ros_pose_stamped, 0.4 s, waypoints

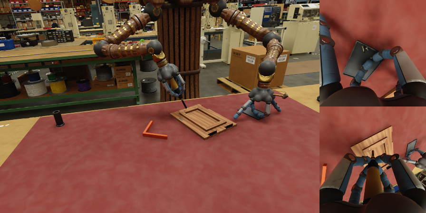R 572 -192 152, 11 41 -90, 69 62 37, 25, tips 0 -22 178, 23 1 178, 0 23 178, -22 1 179. L 710 248 6, 0 -1 -100, 100 6 0, 7, tips 0 13 163, 143 0 160, 0 -13 163, -146 0 158. Base. Camera 1594 -454 589, -89 13 -44, 17 98 -5
right_pose: {position: {x: 0.5720, y: -0.1916, z: 0.1521}, orientation: {x: -0.375, y: -0.900, z: -0.218, w: 0.028}}
right_gripper: {position: 0.0248}
right_thumb: {thumb_x: 0.0000, thumb_y: -0.0217, thumb_z: 0.1778}
right_index: {index_x: 0.0231, index_y: 0.0008, index_z: 0.1781}
right_middle: {middle_x: -0.0002, middle_y: 0.0227, middle_z: 0.1780}
right_ring: {ring_x: -0.0215, ring_y: 0.0013, ring_z: 0.1785}
left_pose: {position: {x: 0.7098, y: 0.2484, z: 0.0063}, orientation: {x: 0.685, y: 0.729, z: -0.002, w: 0.002}}
left_gripper: {position: 0.0066}
left_thumb: {thumb_x: 0.0000, thumb_y: 0.0132, thumb_z: 0.1631}
left_index: {index_x: 0.1434, index_y: -0.0001, index_z: 0.1599}
left_middle: {middle_x: 0.0003, middle_y: -0.0130, middle_z: 0.1629}
left_ring: {ring_x: -0.1458, ring_y: 0.0002, ring_z: 0.1575}
base: {forward: 0.0000, left: 0.0000, turn_left: 0.000}

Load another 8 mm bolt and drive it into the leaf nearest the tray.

right_pose: {position: {x: 0.5720, y: -0.1918, z: 0.1530}, orientation: {x: -0.376, y: -0.901, z: -0.217, w: 0.027}}
right_gripper: {position: 0.0099}
right_thumb: {thumb_x: 0.0000, thumb_y: 0.0062, thumb_z: 0.1589}
right_index: {index_x: -0.0129, index_y: 0.0025, index_z: 0.1532}
right_middle: {middle_x: -0.0002, middle_y: -0.0137, middle_z: 0.1528}
right_ring: {ring_x: 0.0135, ring_y: 0.0033, ring_z: 0.1545}
left_pose: {position: {x: 0.7096, y: 0.2481, z: 0.0047}, orientation: {x: 0.681, y: 0.732, z: -0.002, w: 0.001}}
left_gripper: {position: 0.0000}
left_thumb: {thumb_x: 0.0000, thumb_y: 0.0082, thumb_z: 0.1631}
left_index: {index_x: 0.1464, index_y: -0.0001, index_z: 0.1579}
left_middle: {middle_x: 0.0003, middle_y: -0.0080, middle_z: 0.1629}
left_ring: {ring_x: -0.1461, ring_y: 0.0002, ring_z: 0.1572}
base: {forward: -0.0001, left: 0.0000, turn_left: 0.000}
